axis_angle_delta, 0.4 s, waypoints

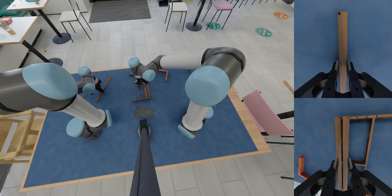R 397 -47 92, 1 -23 -97, -5 97 -23, 24. L 419 366 28, 0 0 -100, 43 90 0, 18. Camera -99 -8 843, 43 -6 -90, -13 -99 0

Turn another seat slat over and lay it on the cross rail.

right position: 0.1 -0.1 0.1; rotation: 0.79 0.61 0.00 0.7; gripper: 3.2
left position: 0.0 0.0 0.3; gripper: 0.8
